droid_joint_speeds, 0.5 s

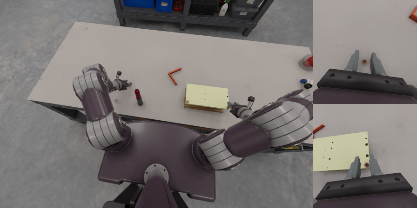R joints 54 43 55 75 114 41 9, 418 -439 153, 71 7 -70, 9 -100 0, 28. L joints 32 75 39 52 110 38 19, 534 330 46, 65 -28 -71, -39 -92 0, 35. Torso joints 850. Base. Camera 1 9 942, 39 6 -92, 16 -99 0

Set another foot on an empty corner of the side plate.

[0.00, 0.00, 0.00, 0.00, 0.00, 0.00, 0.00, 0.70, 0.00, 0.08, -0.01, -0.06, 0.01, 0.00, -0.01, 0.62, 0.000, 0.000, 0.000, 0.000]
